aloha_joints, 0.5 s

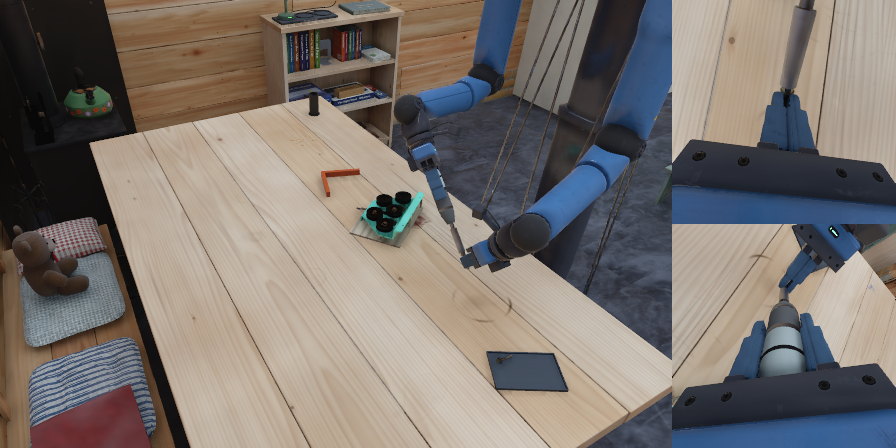R joints -13 -4 101 44 -85 54, 401 15 223, 0 71 -70, 64 54 55, 36. L joints 11 -2 82 37 -88 74, 402 143 111, 1 -61 -79, -100 0 -1, 5. Torso joints 843. Base. Camera 1120 784 891, -39 -70 -60, -88 48 1
[0.198, -0.043, 1.427, 0.648, -1.539, 1.297, 0.05, -0.222, -0.078, 1.760, 0.766, -1.492, 0.936, 0.38, 0.843, 0.000, 0.000, 0.000]

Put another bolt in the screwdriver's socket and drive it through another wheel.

[0.203, -0.041, 1.423, 0.655, -1.543, 1.293, 0.00, -0.221, -0.078, 1.761, 0.769, -1.493, 0.767, 0.00, 0.843, 0.000, 0.000, 0.000]
